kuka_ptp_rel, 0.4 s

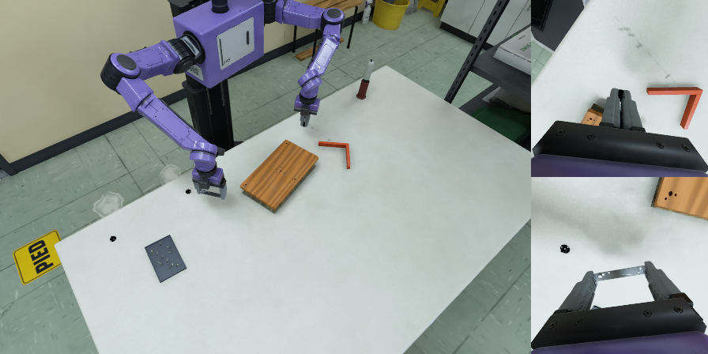R joints 151 62 0 104 -52 -65 95, 442 -458 103, 0 0 -100, 89 46 0, 81. L joints 89 28 79 100 -64 -94 36, 464 54 101, 0 1 -100, 91 43 0, 8. Torso joints 731. Base. Camera 1044 -839 1088, -41 45 -79, 74 67 0

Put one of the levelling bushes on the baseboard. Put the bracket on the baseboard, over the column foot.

R: PTP_REL {A1 0.10, A2 -0.05, A3 -0.05, A4 0.05, A5 0.04, A6 -0.02, A7 0.03}
R: GRIP(76.5)
L: PTP_REL {A1 -1.49, A2 -13.93, A3 1.48, A4 -10.17, A5 1.32, A6 -1.63, A7 -9.49}
L: GRIP(5.2)
